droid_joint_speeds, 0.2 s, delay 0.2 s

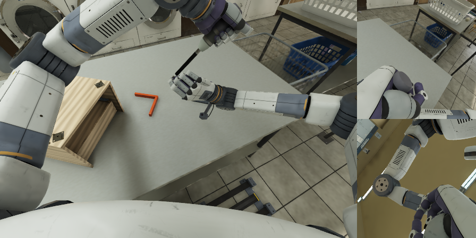R joints 78 34 -105 96 -138 -63 138, 481 61 305, 41 84 35, -88 26 41, 0, tips 18 41 105, 19 54 107, 7 44 64, -10 42 57, -22 41 51. L joints 89 21 -62 106 76 -69 101, 488 -124 409, -23 -76 -61, -97 13 21, 0, tips 35 -65 102, 21 -40 66, 6 -39 66, -10 -34 62, -22 -32 59. Torso joints 644. Base. Camera 123 6 586, 58 5 -81, 9 -100 0

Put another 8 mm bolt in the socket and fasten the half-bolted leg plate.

[0.00, 0.00, 0.00, 0.00, 0.00, 0.00, 0.00, 1.00, 0.000, 0.000, 0.000, 0.000, 0.000, 0.000, 0.000, 0.000, 0.000, 0.000, 0.000, 0.000, 0.000, 0.000, 0.000, 0.00, 0.00, 0.00, 0.00, 0.00, 0.00, 0.00, 1.00, 0.000, 0.000, 0.000, -0.007, -0.004, 0.004, 0.000, 0.000, 0.000, 0.000, 0.000, 0.000, 0.000, 0.000, 0.000, 0.000, 0.000, 0.000, 0.00]
